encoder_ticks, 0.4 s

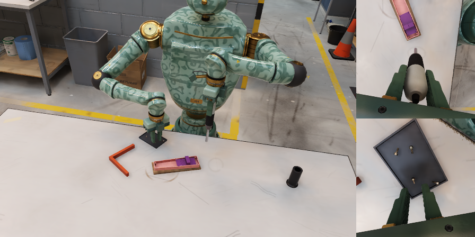R joints 58 42 -79 121 92 -111 -110, 364 -155 796, 0 0 -100, -67 74 0, 22. L joints 104 26 -81 106 141 -124 20, 440 77 1053, 0 0 -100, -97 26 0, 30. Torso joints 297. Base. Camera 1409 75 1739, -79 -10 -61, -16 99 5
2713,2525,1149,3429,3093,787,793,22,3233,2345,1131,3258,3654,637,2270,30,297,0,0,2048

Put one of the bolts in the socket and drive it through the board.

2701,2525,1149,3419,3075,800,777,22,3235,2344,1131,3257,3656,636,2270,0,297,0,0,2048
